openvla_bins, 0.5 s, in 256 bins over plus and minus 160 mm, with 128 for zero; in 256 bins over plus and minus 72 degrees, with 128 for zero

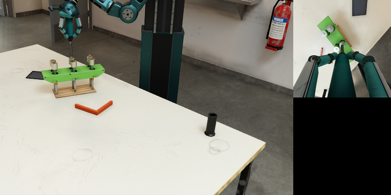R -376 -311 1653, -5 89 46, 65 -32 69, 26, tips 0 -22 152, 19 11 152, -17 10 152. Base. Camera 1572, 5 -89 -46

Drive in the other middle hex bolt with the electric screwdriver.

128 130 130 128 128 128 18 128 128 128 128 128 128 128 128 128 128 128 128
